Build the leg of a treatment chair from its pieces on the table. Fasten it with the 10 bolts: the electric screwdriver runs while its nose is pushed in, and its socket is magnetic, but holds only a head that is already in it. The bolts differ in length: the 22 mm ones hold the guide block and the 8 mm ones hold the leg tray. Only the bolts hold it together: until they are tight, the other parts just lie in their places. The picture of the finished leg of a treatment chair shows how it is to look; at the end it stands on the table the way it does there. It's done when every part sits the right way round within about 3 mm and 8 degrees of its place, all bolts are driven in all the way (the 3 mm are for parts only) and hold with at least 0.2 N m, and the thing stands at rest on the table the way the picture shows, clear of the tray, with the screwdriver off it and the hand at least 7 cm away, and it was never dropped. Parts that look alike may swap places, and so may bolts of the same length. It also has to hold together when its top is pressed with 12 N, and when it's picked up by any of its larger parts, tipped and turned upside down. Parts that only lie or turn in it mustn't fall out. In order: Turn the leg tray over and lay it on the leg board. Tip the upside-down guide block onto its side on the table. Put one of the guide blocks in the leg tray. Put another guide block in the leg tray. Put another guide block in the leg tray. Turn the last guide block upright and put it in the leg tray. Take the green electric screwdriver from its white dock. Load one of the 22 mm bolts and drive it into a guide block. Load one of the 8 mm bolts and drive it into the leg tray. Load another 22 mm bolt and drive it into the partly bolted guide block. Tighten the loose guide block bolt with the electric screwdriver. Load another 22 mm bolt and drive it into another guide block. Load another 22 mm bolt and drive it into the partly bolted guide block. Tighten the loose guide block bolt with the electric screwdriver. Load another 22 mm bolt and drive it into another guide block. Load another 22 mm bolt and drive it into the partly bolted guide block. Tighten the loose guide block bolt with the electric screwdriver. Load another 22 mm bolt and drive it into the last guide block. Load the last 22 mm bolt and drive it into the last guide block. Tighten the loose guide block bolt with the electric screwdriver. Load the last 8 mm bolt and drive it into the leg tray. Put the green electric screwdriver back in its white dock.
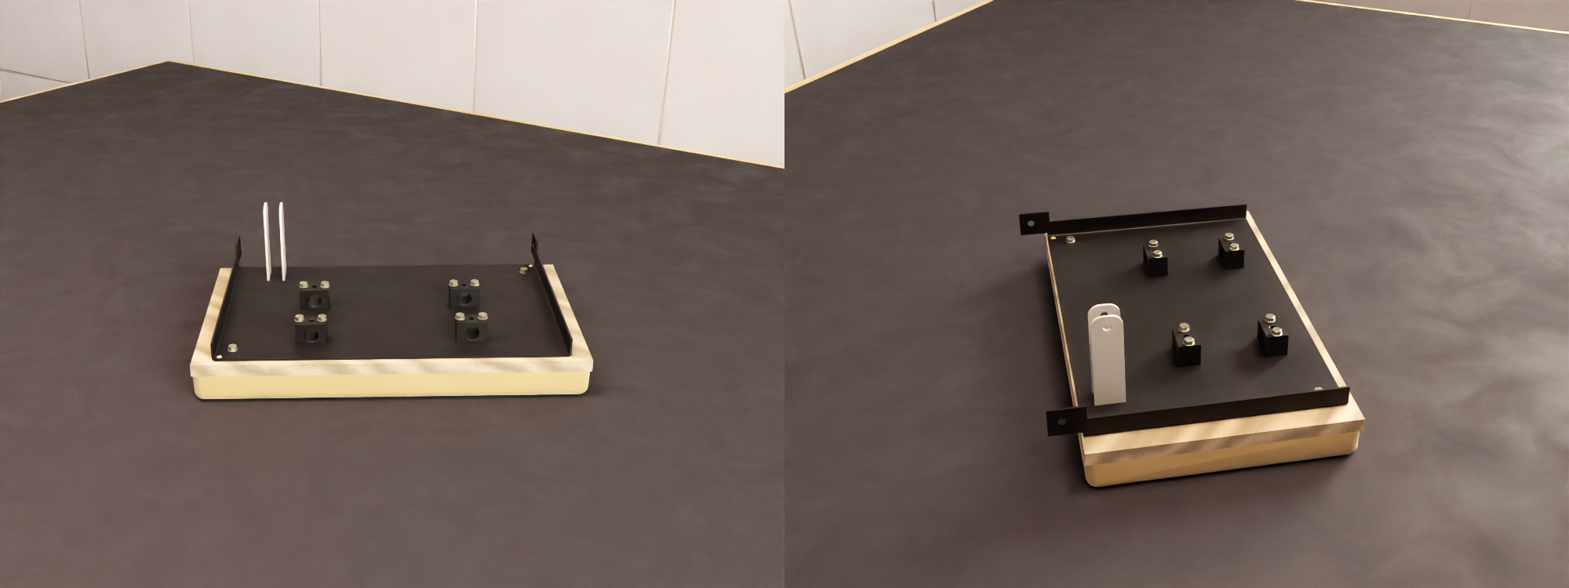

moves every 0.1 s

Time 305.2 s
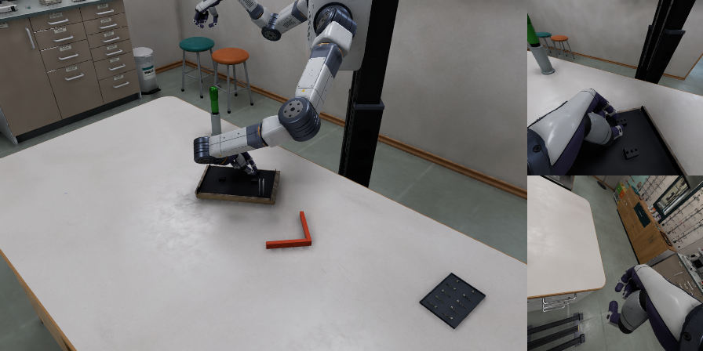C536 R434631699500600500401500484009t517530606i518565608m506544574r490540566l479539559e508640734 L488705535564576493490499401002t516464624i517441624m506455562r490457556l478458551e522636499

Lt500497499i500503499
Lt500501500i500499500
Lt500503500i500497500
Lt500504500i500497500
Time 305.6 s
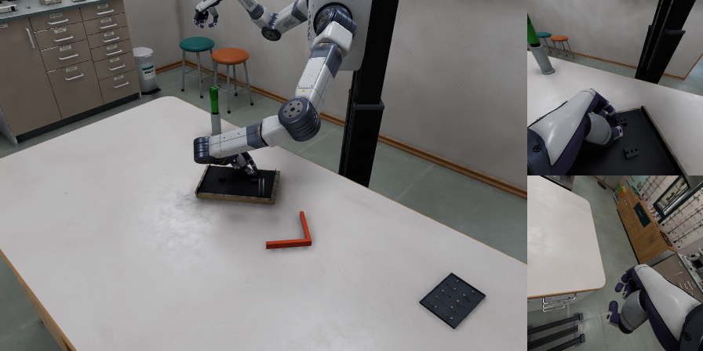C536 R434631699500600500401500484009t517530606i518565608m506544574r490540566l479539559e508640734 L488705535564576493490499401004t516465624i516439625m506455562r490457556l478458551e522636499

hold
hold
Lt499502500i500501500
hold
hold
Lt499502501
hold
hold
hold
Lt499502500
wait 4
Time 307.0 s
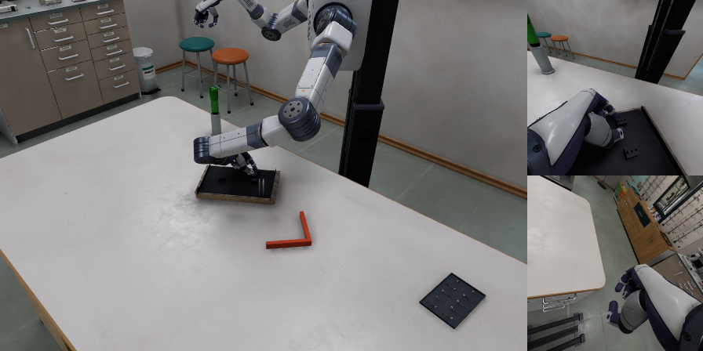C536 R434631699500600500401500484009t517530606i518565608m506544574r490540566l479539559e508640734 L488705535564576493490499401008t516469624i516438625m506455562r490457556l478458551e522636499

hold
hold
hold
hold
Lt498501500
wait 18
Lt498501501
hold
hold
Lt498501500
hold
hold
hold
hold
hold
hold
hold
Rt501499501i500501502
Rt501493509i498509511
Rt501479517i497524517
Rt500469516i498533513
Rt498468508i500527505 Lt498501499
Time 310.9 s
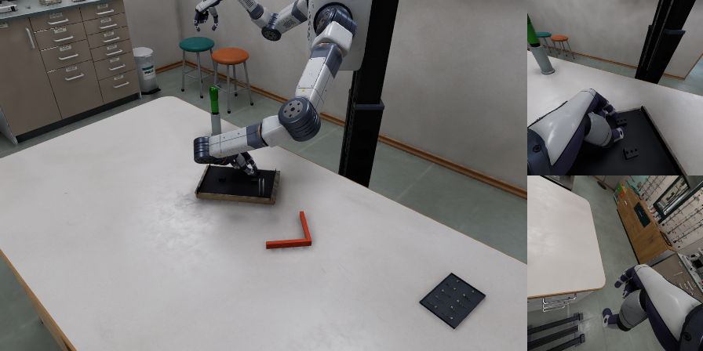C536 R434631699500600500401500484040t518511622i514588625m506544574r490540566l479539559e508640734 L488705535564576493490499401008t516469624i516438625m506455562r490457556l478458551e522636499

Rt498478501i501515500
Rt498489499i501508499
Rt498494499i500504499
hold
hold
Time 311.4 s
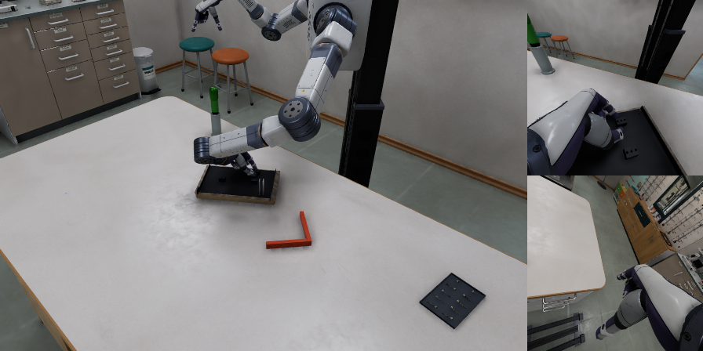C536 R434631699500600500401500484072t515488623i515605624m506544574r490540566l479539559e508640734 L488705535564576493490499401008t516469623i516438625m506455562r490457556l478458551e522636499

hold
Lt498500501
hold
Lt499500501
hold
hold
hold
hold
hold
hold
hold
hold
hold
hold
hold
hold
hold
Lt499501500
Lt499501499
hold
hold
hold
hold
hold
Lt499500501
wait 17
R500500497500498501500t500516502i500490502 L500499500
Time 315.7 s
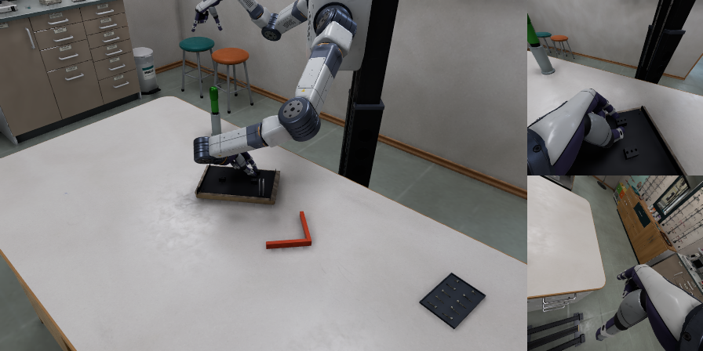C536 R434631699500600500401500484072t515487623i515605624m506544574r490540566l479539559e508640734 L488705535564576493489499401008t516469624i516438625m506455562r490457556l478458551e522636499

R502502490501493503500t500517502i500488502 L498496500
R504503480502487507500t500515501i500488501 L496489500
R506505470503480510500t500509500i500495499 L494480501t500502500i499499500m500500502r500500503l500501501
R507507463504475512500t500510500 L492469501i499498500m500503505r500502506l501502505
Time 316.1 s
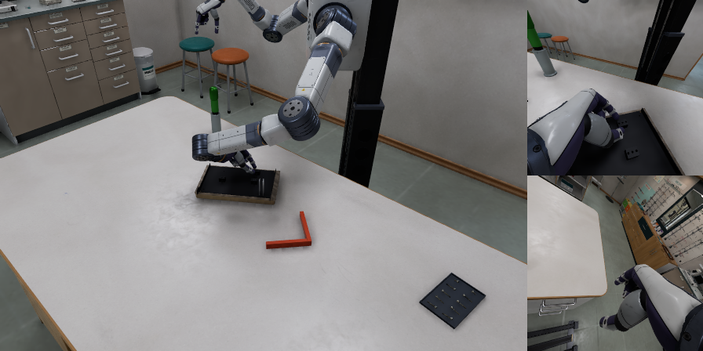C536 R435632692492600502405493468047t515505625i515590627m506544574r490540566l479539559e510642734 L487702536564576493489499401009t515469624i516438625m506455563r490457556l478458551e522634498

R508508461504473513500t500512500i500495499 L491458501500499500500t500502500i499497500m500503507r500504505l500502504
R508508460504473514500t500510499i500491499 L487452502498495502500m500500506r500502505
R507508460504473514500t500509500i500490500 L481451504496487505500t500501500m500500504r500499503l501502503
R507507461504473514500t500507500i500489500 L474455506494480508500r500499503
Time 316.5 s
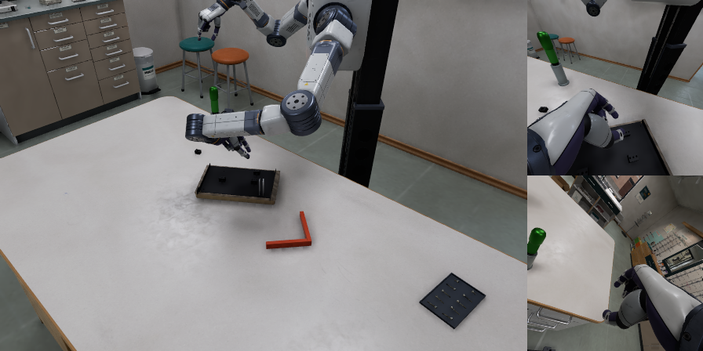C536 R437635677473596502426480436030t515518624i515582625m506544574r490540566l479539559e513647732 L482684537562578495497496400011t515471624i515434625m506457570r490459563l478461555e523628494

R507508461504472513500t500501500i500490500 L469458507492475511500m500500502r500500502l501501503
R507508461504473513500t500502500i500495500 L467461508491473512500m500500502
R507508461504473513500i500497499e502510490 L466462508491471512500m500500502r500501501
R507508461504473514500t501512498i501489498m500500498r500500499l500500499 L466462508492471513500m500500502r500501501l500499501
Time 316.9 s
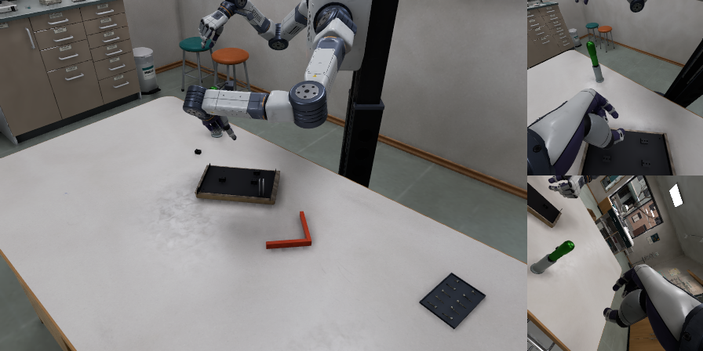C536 R439637663459591496453475415023t515520625i515574626m506544574r490540566l479539559e514650729 L471671539551586504527488405011t515472624i515434625m506457572r490459565l479462558e527619489

R507507461504472514500t502522495i502479495m500500497r500500497l500500497 L465462508491471513500m500499502
R507508461504472513500t502523493i503478494m500500497 L465461509491471513500r500500501
R506507461504472513500t499492502i498508502m500500502r500500502l500500501 L465461509491471513500l500500501
R505508462504473513500i498516504m500500502r500500502l500500502 L465461509491471513500
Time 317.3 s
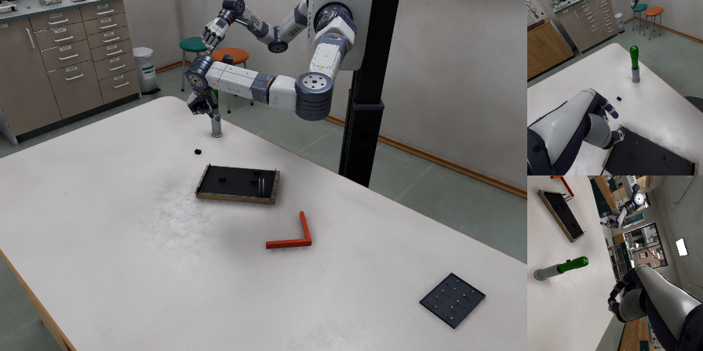C536 R441640647447583483493475403000t517541620i518554621m506544571r490540563l479539557e512652725 L456656543533594510564485424011t515472624i515434625m507457574r490460566l479461559e529612487

R506507462504472514500m500500502r500500503l500500503 L465461509491471513500
R506507462503472514500t500493501m500500501 L466462510491471513500
R505507462504473514500e483502479 L467462510491471513500e478496507
R505508462504473513500 L469466510492474512500
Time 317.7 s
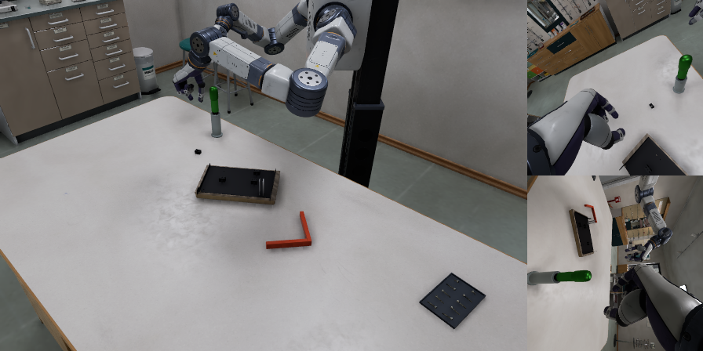C536 R443642632441574466532483407019t515523625i515571625m506544574r490540566l479539560e506652719 L442641546513599506589491456012t515472624i515434625m506456574r490460566l479461560e523610489

R505507462504473513500 L475472508494479510500
R504506466504475512500 L483482505496485506500
R503505473503480510500 L492491502498492503500
R502504482502487507500
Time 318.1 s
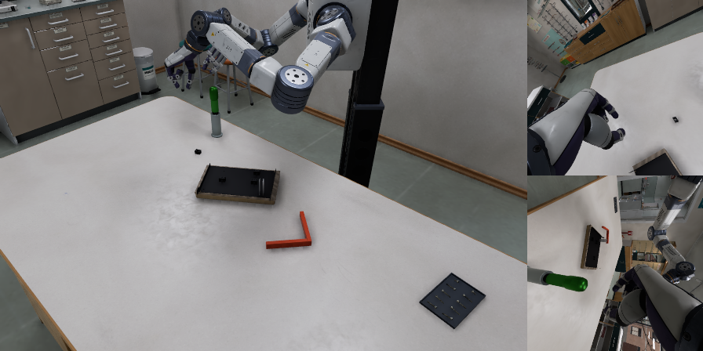C536 R445645617444566450564496423020t515523625i515571625m506544574r490540566l479539560e499651711 L433631549500600501598500481012t515472624i515434625m506456574r490460566l479461560e515610492

R501502491501493503500
hold
L500500500
hold
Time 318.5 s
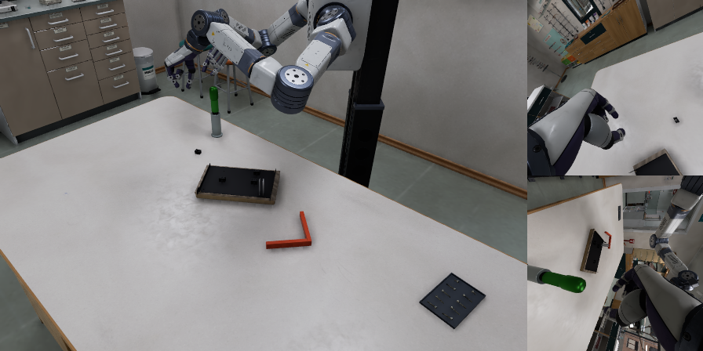C536 R445645613446564446571500429020t515523625i515571625m506544574r490540566l479539560e497651709 L433631549500600500598500482012t515472624i515434625m506456574r490460566l479461560e515610492

hold
B503498506
B508493520
B514486536
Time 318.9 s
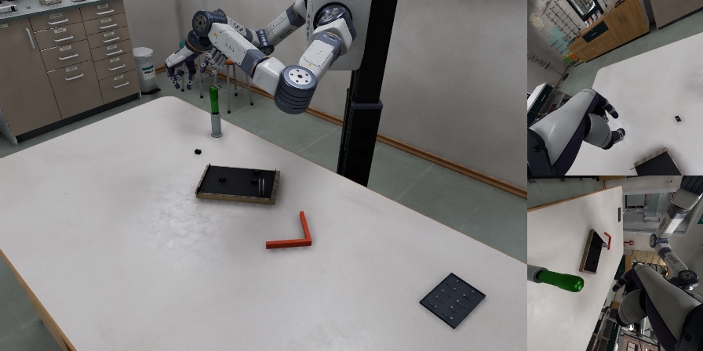C536 R444645611448564444573500432020t515523625i515571625m506544574r490540566l479539560e494651708 L434631545500600500599500486012t515472624i515434625m506456574r490460566l479461560e517610492

B520481551
B525476561
B526472568
B524470570
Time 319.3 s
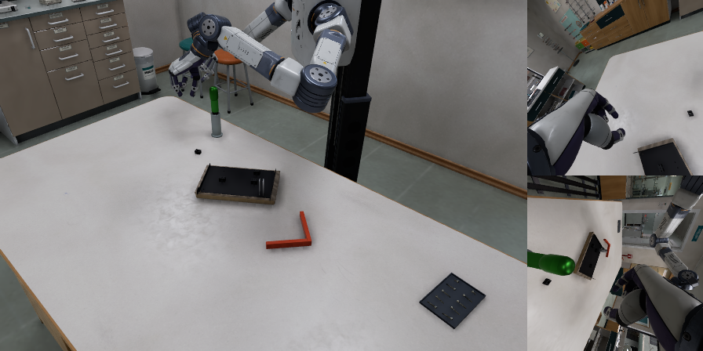C536 R438646600457565437583500444020t515523625i515571625m506544574r490540566l479539560e471651704 L438631534500600500600500501012t515472624i515434625m506456574r490460566l479461560e530610494

B522470568
B519472561
B515476551
R500500500 B509482538
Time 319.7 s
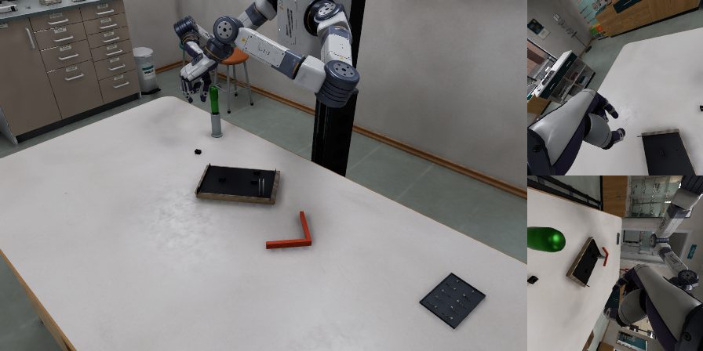C536 R435645587471565429592500461020t515523625i515571625m506544574r490540566l479539560e448651696 L448631523500600500598500521012t515472624i515434625m506456574r490460566l479461560e545610501

B504490522
hold
hold
hold
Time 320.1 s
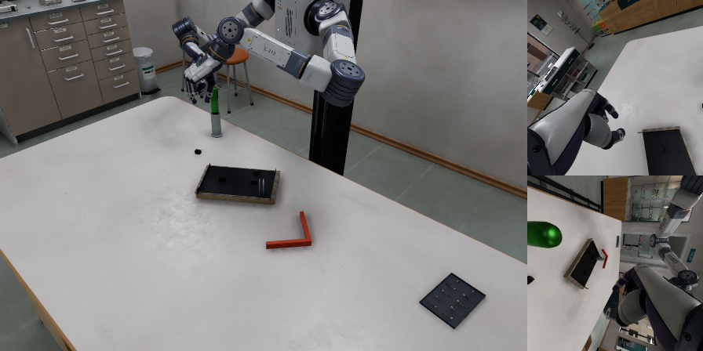C536 R436645586472564429593500464020t515523625i515571625m506544574r490540566l479539560e444651694 L451631521500600500597500524012t515472624i515434625m506456574r490460566l479461560e549610503

hold
hold
hold
hold
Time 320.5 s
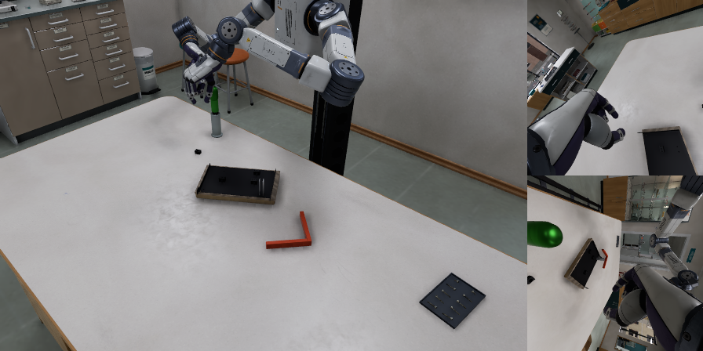C536 R436645586472564429593500464020t515523625i515571625m506544574r490540566l479539560e445651694 L450631522500600500597500523012t515472624i515434625m506456574r490460566l479461560e549610503

hold
hold
hold
hold
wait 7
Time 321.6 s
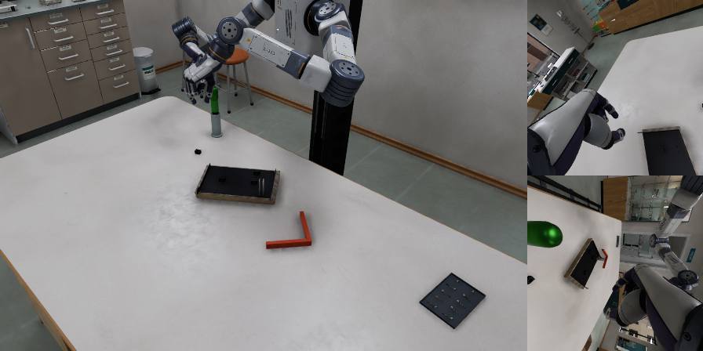C536 R436645586472564429593500464020t515523625i515571625m506544574r490540566l479539560e445651694 L450631521500600500597500523012t515472624i515434625m506456574r490460566l479461560e549610503

R500504500
R500512500
R500524500
R500538501
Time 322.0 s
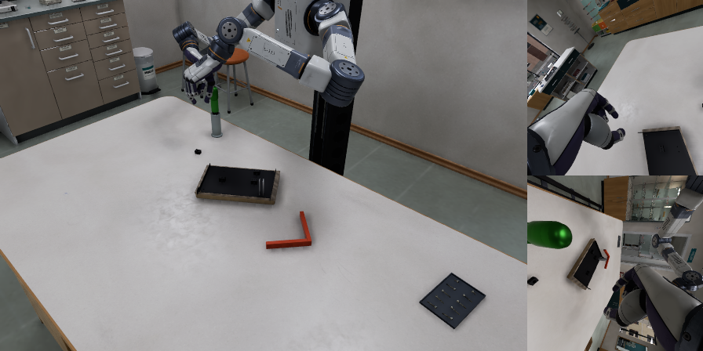C536 R436651586472565429593500464020t515523625i515571625m506544574r490540566l479539560e446652695 L450631521500600500597500523012t515472624i515434625m506456574r490460566l479461560e549610503

R500547501
R500553501
R500553501
R500554501
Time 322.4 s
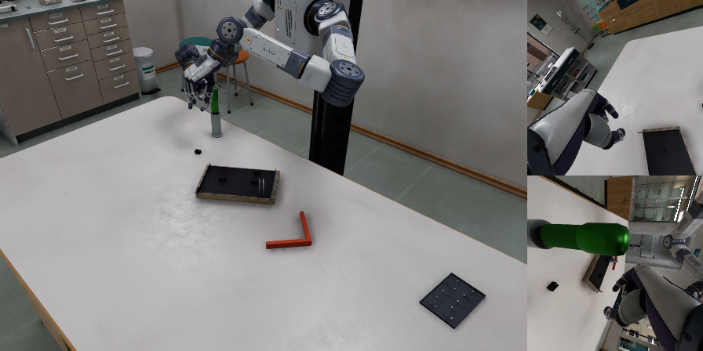C536 R435669586472564429593500464020t515523625i515571625m506544574r490540566l479539560e453658699 L450631521500600500597500523012t515472624i515434625m506456574r490460566l479461560e549610503

R500552500
R500552500
R500549501
R501545501
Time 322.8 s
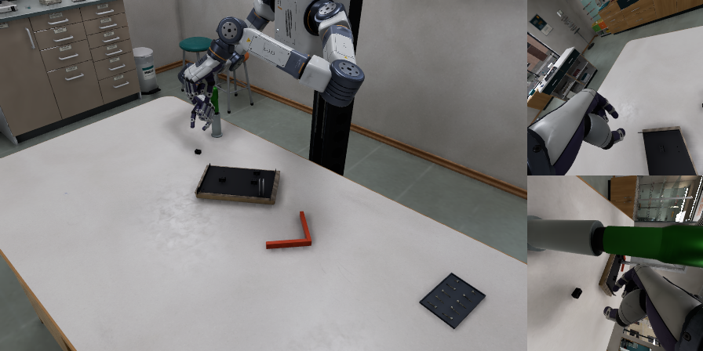C536 R435691586472564429593500464020t515523625i515571625m506544574r490540566l479539560e459663699 L450631521500600500597500524012t515472624i515434625m506456574r490460566l479461560e549610503

R501539500
R500535500
R499530500
R500523500
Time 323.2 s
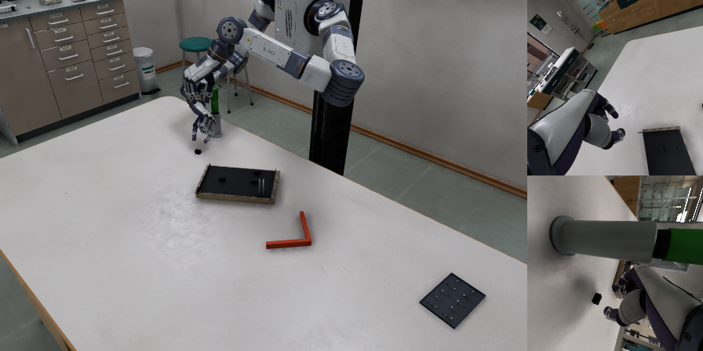C536 R435705586472564429593500464020t515523625i515571625m506544574r490540566l479539560e463666698 L450631521500600500597500524012t515472624i515434625m506456574r490460566l479461560e549610503

R500516499
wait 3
R500500501
hold
hold
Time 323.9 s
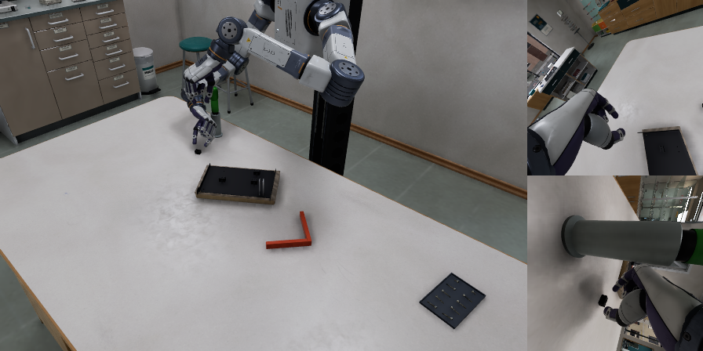C536 R436707586472564429593500464020t515523625i515571625m506544574r490540566l479539560e464667697 L450631521500600500597500523012t515472624i515434625m506456574r490460566l479461560e549610503

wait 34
R500500499
R499502497
R499505495
R498508493
R498509491
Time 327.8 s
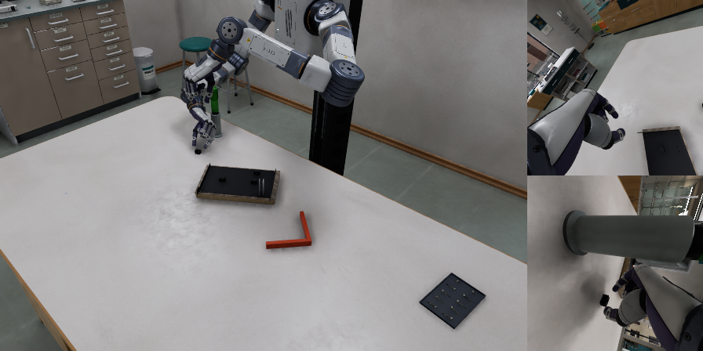C536 R435709585472564429593500464020t515523625i515571625m506544574r490540566l479539560e464667695 L450631521500600500597500524012t515472624i515434625m506456574r490460566l479461560e549610503

R497510491
R497509492t500503500i500499500
R498506494t500501500
R498504496
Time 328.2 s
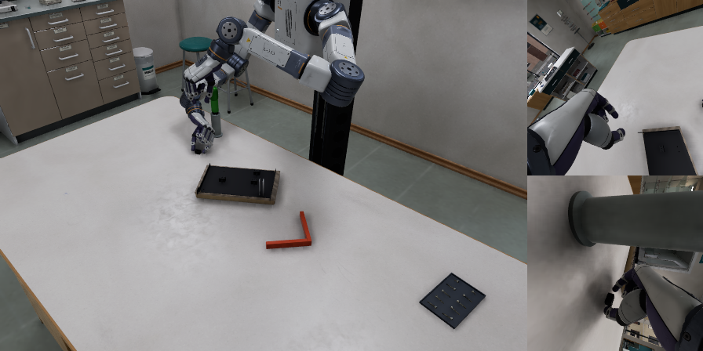C536 R434712581472564429593500464018t515524625i515571625m506544574r490540566l479539560e464667691 L450631521500600500597500524012t515472624i515434625m506456574r490460566l479461560e549610503

hold
hold
Rt500502500
Rt500506500i500496500
hold
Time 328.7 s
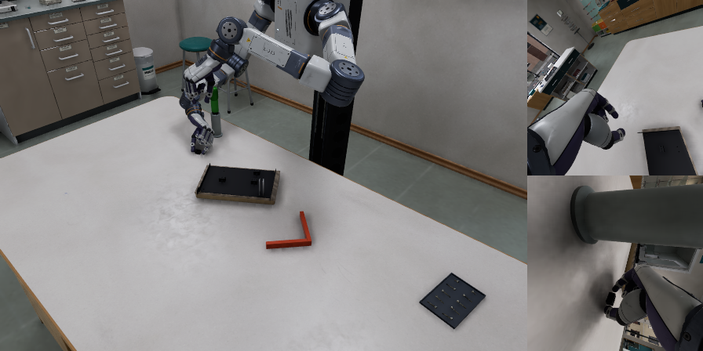C536 R434713581472564429593500464016t515526625i516570625m506544574r490540566l479539560e464667690 L450631521500600500597500523012t515472624i515434625m506456574r490460566l479461560e549610503

Rt500506500i500495500
Rt500505500i500495500
Rt500505500i500495500
Rt500505500i500495500
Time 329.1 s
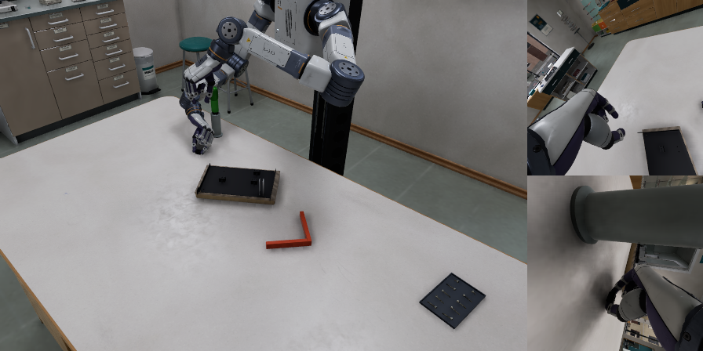C536 R434713581472564429593500464008t515532625i515565626m506544574r490540566l479539560e464667690 L450631521500600500597500523012t515472624i515434625m506456574r490460566l479461560e549610503

Rt500504499i500496499r500500499l500500499
Rt501508497i501492497m500500498r500500498l500500498
Rt501512495i502489496m500500497r500500497l500500497
Rt501512496r500500497l501500497
Rt501513496i502489497m500500497r500500497
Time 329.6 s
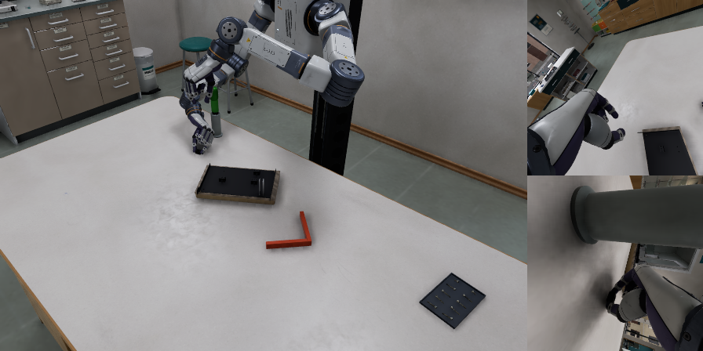C536 R434713581472564429593500464006t515533624i516564625m506544571r490540563l479539557e464667690 L450631521500600500597500524012t515472624i515434625m506456574r490460566l479461560e549610503

Rt501512497i501489497m500500497r500500497l501501498
R500498500m500500497r500500497l500500498
R500495500m500500497r500500497l500500498
R500489500m500500497r500500497l500500498
